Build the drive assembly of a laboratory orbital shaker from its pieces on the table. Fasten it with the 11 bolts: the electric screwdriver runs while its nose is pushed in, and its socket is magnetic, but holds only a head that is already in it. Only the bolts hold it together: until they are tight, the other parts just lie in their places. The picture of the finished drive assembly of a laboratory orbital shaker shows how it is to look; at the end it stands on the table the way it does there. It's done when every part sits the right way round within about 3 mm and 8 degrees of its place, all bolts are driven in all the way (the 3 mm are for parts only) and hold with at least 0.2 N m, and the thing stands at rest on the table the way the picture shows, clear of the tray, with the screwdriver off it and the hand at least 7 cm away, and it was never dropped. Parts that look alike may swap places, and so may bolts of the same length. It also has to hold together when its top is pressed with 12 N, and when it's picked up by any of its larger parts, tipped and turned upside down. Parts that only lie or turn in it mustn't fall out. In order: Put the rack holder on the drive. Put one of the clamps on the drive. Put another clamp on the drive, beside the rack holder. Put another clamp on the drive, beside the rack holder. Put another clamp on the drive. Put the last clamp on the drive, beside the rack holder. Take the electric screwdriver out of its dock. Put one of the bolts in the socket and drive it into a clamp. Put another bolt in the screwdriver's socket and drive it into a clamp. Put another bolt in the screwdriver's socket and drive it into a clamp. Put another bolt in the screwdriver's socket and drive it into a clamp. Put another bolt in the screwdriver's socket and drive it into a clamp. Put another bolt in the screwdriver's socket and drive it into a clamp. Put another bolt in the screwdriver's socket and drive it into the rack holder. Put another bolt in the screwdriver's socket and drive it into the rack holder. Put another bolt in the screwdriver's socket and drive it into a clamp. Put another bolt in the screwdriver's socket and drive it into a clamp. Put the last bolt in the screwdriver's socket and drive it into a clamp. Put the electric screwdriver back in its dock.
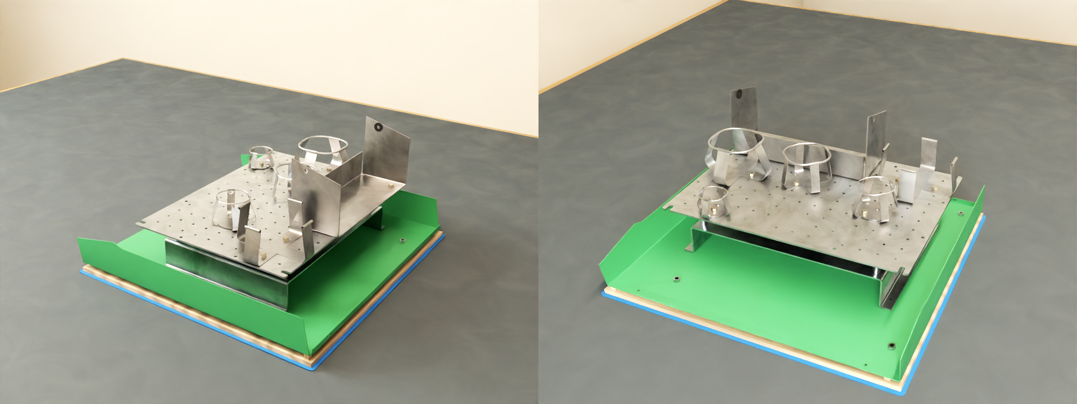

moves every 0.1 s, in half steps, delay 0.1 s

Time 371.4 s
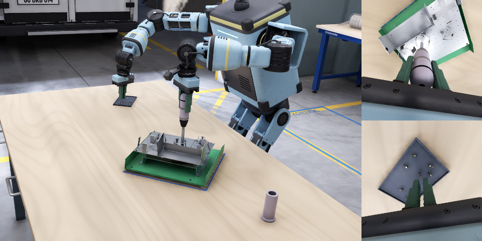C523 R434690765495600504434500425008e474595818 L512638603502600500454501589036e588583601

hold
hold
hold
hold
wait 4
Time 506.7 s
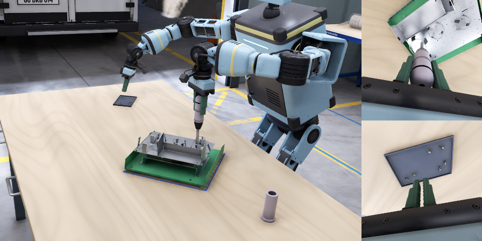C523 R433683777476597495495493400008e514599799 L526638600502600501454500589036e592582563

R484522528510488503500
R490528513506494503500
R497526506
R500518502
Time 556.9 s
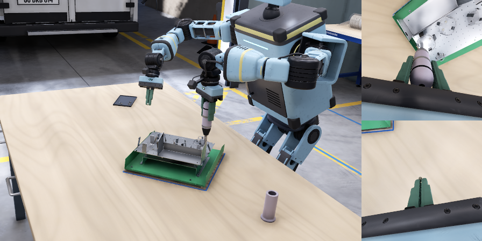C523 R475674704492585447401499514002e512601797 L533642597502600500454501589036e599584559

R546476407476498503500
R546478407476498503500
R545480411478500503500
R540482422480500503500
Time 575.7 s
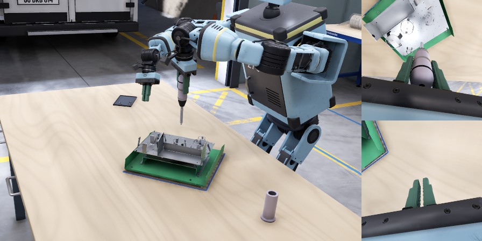C523 R466672712496590456421524556007e511599796 L512623607503599515455488588036e582578571

R441524588526532480500 L542502404486500500500e555494458
R441522590526532482500e488496487 L538510406488498500500
R445518590526532484500 L535520413488498502500
R439512587525534489500 L528518426488500504500
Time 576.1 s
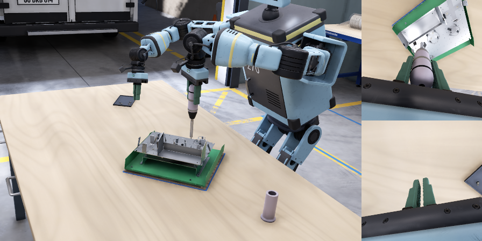C523 R453676732500596473440522577007e509599794 L520625587502600506454496589036e593577563

R440528593527534488500 L528532440492500499500
R439526589527534490500 L521534459496498499500
R442526582527532490500 L511542478496500501500
R451526573523528493500 L505540491498500500500
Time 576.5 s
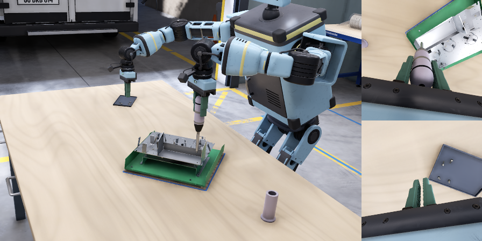C523 R440682751504600492463510593007e504601785 L525633577502600501454500589036e599582559

R461522560520522495500 L504528497
R473522542514516498500 L502514500e502500500
R485528524508508499500
R493530511504504501500
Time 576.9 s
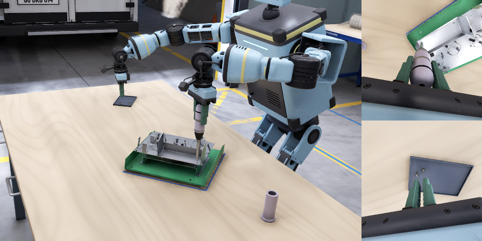C523 R434687760507600501476501597007e501605776 L525637577502600501454500589036e599583559

R501528504
R502516500
hold
hold
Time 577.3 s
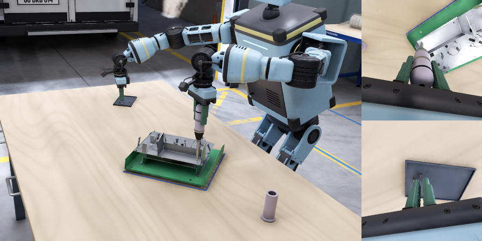C523 R434691761506600502476500597007e501607775 L525638577502600501454500589036e599583559

R500500500
hold
hold
hold
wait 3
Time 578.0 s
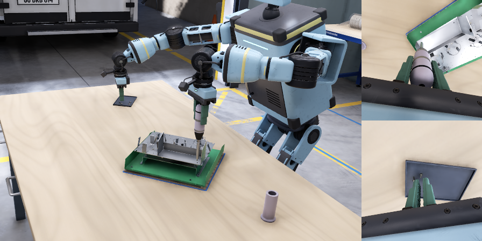C523 R434691761506600502476500597007e501607775 L525638577502600501454500589036e599583559

hold
hold
hold
hold
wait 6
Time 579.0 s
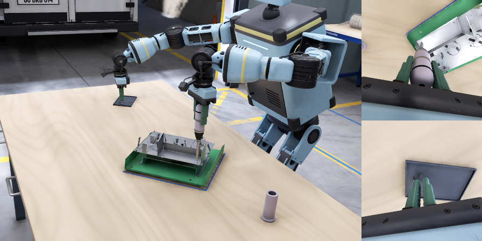C523 R434691761506600502476500597007e501607775 L525638577502600501454500589036e599583559

hold
hold
hold
hold
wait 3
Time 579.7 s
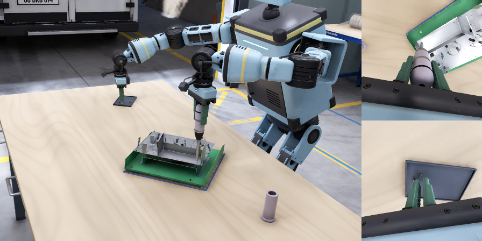C523 R434691761506600502476500597007e501607775 L525638577502600501454500589036e599583559

R500502500
R500508502 L500500500
R500512502 L502504498
R500514502 L502504498
R500512500 L502502498
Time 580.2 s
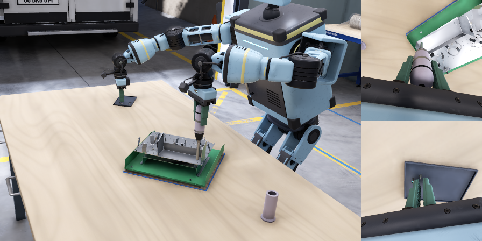C523 R434693761506600502476500597007e501609774 L526639577502600501454500589036e599583559

R500510500
R500508500500500500503 L502502500
R500504500500500500503
R500502500500500500503 L500502500
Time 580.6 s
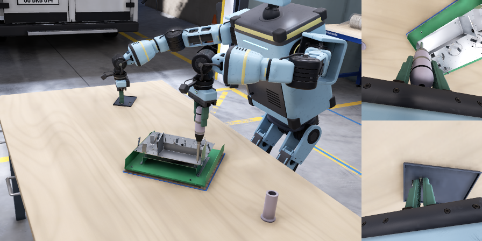C523 R434695761506600502476500597007e501610773 L526639576502600501454500589036e600584559

R500500500500500500503 L500500500
R498500500500500500503 L500502500
R496500501500500500497
R496500499
